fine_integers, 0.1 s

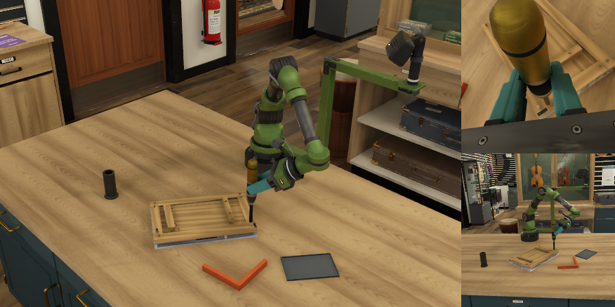R 336 241 167, 41 -71 -57, -87 -50 0, 31. Camera 1329 1145 1051, -61 -61 -50, -71 70 0
33553,24101,16669,21058,-12147,11098,3117

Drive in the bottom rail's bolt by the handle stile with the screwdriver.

33557,24023,16421,21071,-12162,11067,35
